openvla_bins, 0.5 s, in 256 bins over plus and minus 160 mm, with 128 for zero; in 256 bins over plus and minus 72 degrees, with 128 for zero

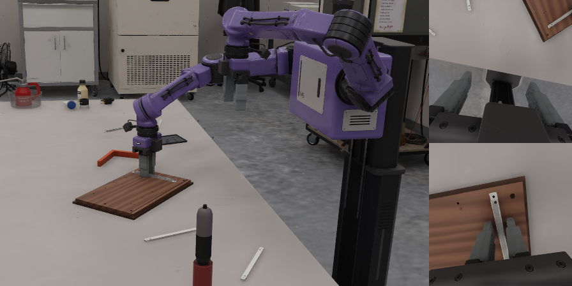R -213 92 1859, -4 96 29, 47 -24 85, 23. L 54 -114 1608, -5 95 29, -28 -30 91, 94. Base. Camera 667, 4 -96 -29

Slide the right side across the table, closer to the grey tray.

133 110 123 128 128 128 64 64 172 120 143 73 123 172 128 128 128
